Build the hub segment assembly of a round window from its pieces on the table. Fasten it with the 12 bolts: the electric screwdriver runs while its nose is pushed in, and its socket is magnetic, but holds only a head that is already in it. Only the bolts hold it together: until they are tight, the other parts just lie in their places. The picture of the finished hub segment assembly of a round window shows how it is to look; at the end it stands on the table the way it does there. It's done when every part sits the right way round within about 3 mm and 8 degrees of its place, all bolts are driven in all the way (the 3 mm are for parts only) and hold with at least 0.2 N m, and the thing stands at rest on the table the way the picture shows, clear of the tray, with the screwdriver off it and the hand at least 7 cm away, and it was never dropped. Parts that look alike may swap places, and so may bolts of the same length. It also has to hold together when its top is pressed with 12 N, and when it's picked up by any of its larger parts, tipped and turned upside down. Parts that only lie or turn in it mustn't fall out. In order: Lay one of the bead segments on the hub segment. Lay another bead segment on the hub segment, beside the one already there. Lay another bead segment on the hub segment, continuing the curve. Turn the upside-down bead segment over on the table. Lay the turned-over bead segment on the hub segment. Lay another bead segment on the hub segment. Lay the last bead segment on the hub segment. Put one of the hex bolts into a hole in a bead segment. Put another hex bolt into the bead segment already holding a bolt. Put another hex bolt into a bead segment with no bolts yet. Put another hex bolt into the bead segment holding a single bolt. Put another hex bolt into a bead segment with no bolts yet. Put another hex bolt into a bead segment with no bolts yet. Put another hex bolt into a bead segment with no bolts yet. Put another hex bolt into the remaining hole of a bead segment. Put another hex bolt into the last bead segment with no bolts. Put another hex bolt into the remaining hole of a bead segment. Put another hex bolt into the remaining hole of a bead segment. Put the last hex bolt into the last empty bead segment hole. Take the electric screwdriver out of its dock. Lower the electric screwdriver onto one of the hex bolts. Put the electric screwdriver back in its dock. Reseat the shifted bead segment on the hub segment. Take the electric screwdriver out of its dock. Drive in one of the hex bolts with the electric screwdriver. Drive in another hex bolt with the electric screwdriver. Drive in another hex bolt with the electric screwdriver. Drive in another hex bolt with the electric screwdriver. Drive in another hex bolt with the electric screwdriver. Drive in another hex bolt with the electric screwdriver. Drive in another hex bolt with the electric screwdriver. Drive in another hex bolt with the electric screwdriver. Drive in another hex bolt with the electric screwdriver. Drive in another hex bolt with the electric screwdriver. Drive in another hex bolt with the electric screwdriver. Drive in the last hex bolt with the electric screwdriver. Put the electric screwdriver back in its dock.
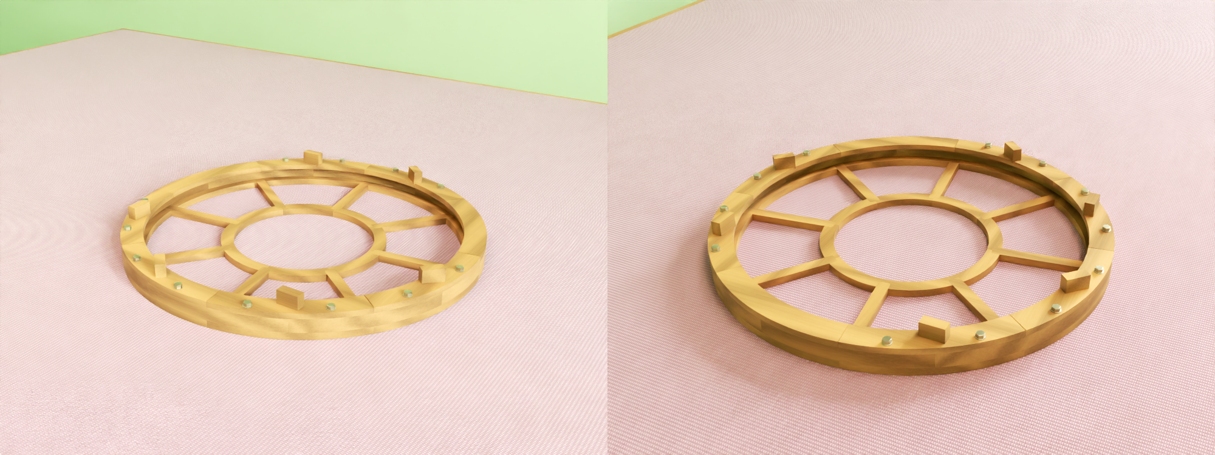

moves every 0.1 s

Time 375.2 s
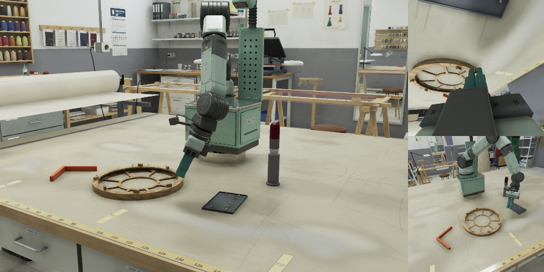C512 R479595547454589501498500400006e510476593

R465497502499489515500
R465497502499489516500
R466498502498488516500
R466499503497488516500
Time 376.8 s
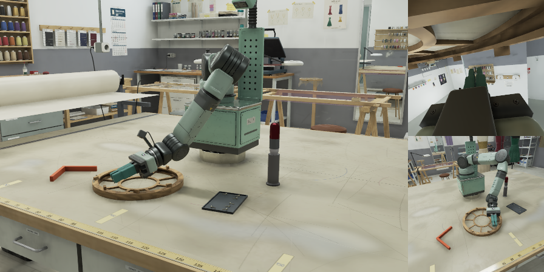C512 R428600550421528446556500417006e520516581

R490515503497497504500
R496509502
hold
hold
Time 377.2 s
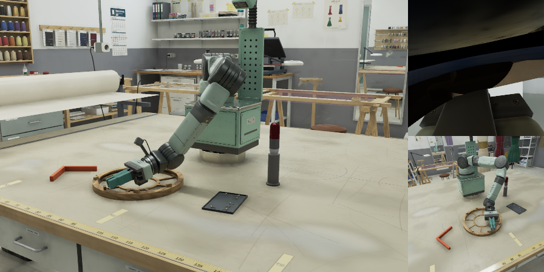C512 R425604551421523443559500419006e519524581

hold
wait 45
R500502500
R499503499
R499503499
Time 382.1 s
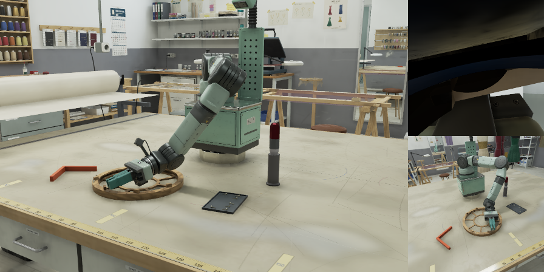C512 R425604551421523443559500419006e518524581

R500502500
R500502500
hold
R500501500
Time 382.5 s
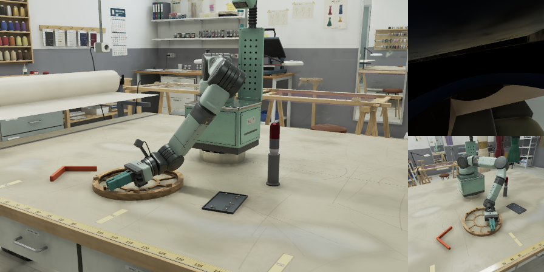C512 R425605551421523443559500419006e518525581

R500501500
R500501500
R500501500
R500501501
